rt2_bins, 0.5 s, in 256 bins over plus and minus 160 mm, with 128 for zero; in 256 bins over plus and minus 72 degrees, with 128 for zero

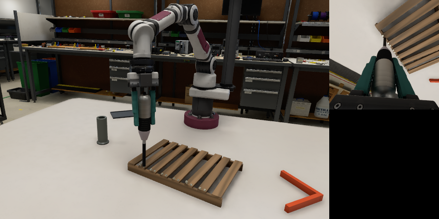R 525 -97 183, 16 11 -98, -58 82 0, 36. Camera 1126 136 428, -91 -27 -31, -29 96 3

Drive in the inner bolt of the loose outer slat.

0 128 128 133 128 128 128 173
